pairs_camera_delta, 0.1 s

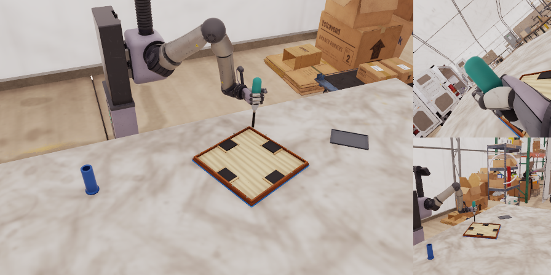R 241 -164 1396, 97 5 -25, -24 52 -82, 0, tips 30 50 88, 16 28 64, 5 26 63, -7 23 59. Base. Camera 914, 0 -79 -61

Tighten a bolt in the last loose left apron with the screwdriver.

position x=+2 y=+0 z=-1 rotation rx=+0.1 ry=-0.3 rz=+0.1 thumb thumb_x=-2 thumb_y=+12 thumb_z=-6 index index_x=+0 index_y=+8 index_z=-23 middle middle_x=-1 middle_y=+14 middle_z=-16 ring ring_x=-2 ring_y=+12 ring_z=-17 | base forward=+0 left=+0 turn_left=+0.0
